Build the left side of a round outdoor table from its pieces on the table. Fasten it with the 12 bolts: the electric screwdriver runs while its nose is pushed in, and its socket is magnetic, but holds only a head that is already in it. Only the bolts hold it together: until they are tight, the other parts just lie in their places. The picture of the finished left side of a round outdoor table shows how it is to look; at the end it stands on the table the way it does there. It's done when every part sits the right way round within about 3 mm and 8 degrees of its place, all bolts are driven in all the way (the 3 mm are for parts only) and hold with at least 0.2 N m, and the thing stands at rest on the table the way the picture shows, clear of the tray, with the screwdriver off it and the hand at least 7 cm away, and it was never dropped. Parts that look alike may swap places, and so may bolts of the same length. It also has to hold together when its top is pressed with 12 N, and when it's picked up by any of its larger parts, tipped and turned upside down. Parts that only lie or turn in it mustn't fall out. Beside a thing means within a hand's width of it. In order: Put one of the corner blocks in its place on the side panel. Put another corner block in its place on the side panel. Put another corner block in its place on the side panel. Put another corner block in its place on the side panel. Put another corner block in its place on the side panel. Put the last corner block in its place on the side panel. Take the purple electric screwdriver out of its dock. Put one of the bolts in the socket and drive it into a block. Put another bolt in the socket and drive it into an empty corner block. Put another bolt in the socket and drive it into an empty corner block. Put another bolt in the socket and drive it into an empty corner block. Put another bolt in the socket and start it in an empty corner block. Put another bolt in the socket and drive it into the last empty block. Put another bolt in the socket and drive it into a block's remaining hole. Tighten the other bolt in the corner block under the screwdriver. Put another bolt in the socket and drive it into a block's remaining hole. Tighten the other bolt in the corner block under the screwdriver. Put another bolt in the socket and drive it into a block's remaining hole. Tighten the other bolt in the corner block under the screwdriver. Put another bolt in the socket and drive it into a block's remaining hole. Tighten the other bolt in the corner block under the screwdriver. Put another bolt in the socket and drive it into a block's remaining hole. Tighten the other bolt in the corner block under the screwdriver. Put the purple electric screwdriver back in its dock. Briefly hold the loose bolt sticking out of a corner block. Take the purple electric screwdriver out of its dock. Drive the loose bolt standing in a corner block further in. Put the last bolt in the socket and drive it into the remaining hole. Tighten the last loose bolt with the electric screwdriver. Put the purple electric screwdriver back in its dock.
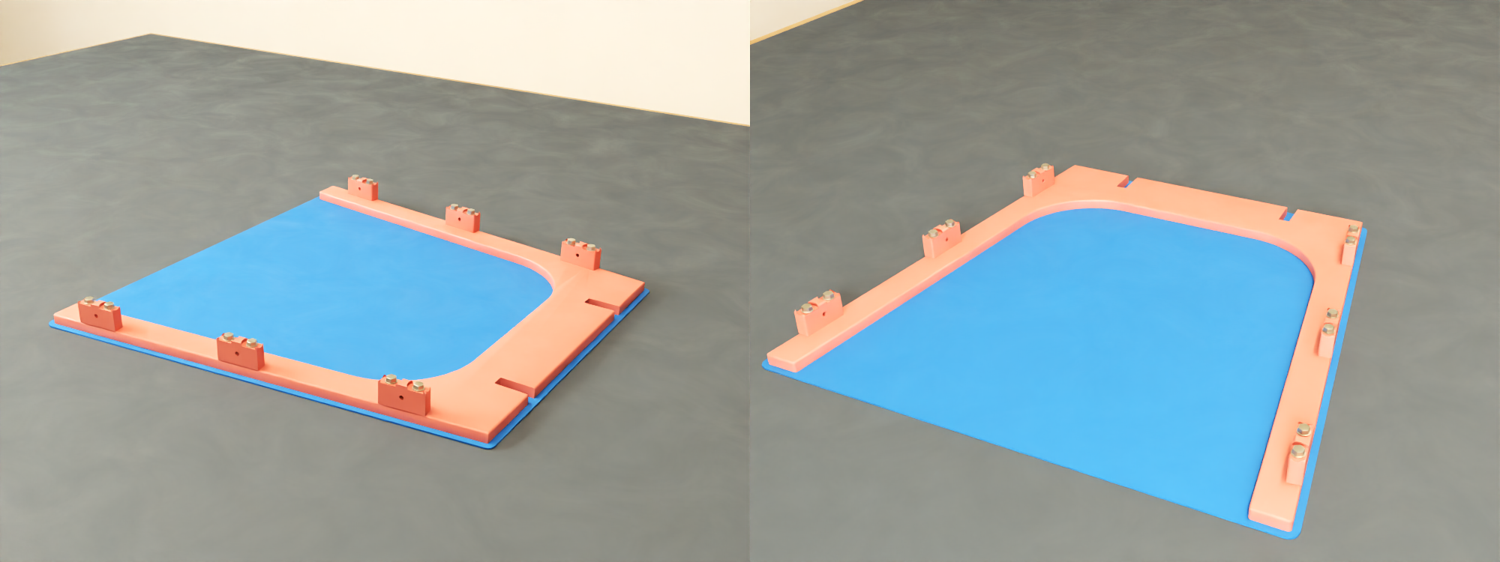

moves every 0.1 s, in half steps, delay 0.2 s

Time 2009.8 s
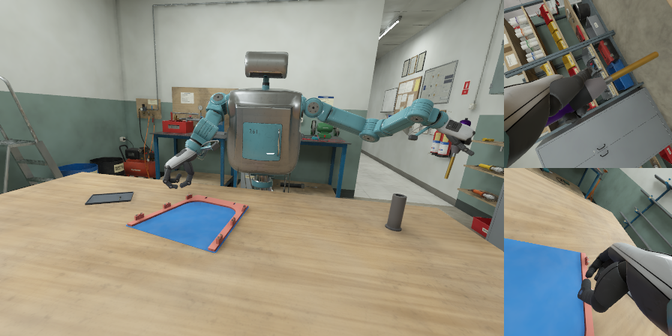C513 R441565429503600492414499449000t518537606i519557608m507543574e439542511 L700519465572544553444492583000t564404579i521465580m506470567e645515527

hold
hold
hold
hold
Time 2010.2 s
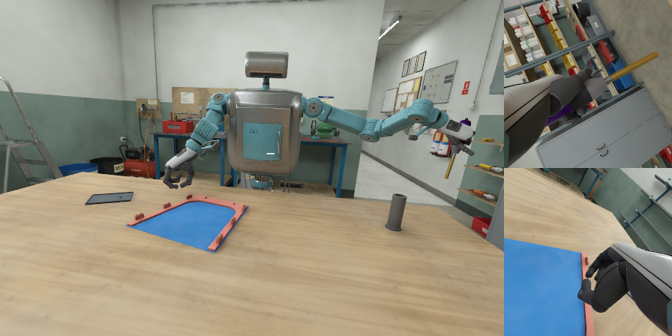C513 R442565429503600492414499449000t518537606i519557608m507543574e439542511 L700519465572544553444492582000t564404579i521465580m506470567e645515527

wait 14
Rt500498502i499502503m500500501
Rt501492510i498514513m499502515
Rt499471518i499532518m498520539
Rt499458515i500538513m498544547
Rt497462507i503533503m498553534
Rt499481501i504514499m500539513
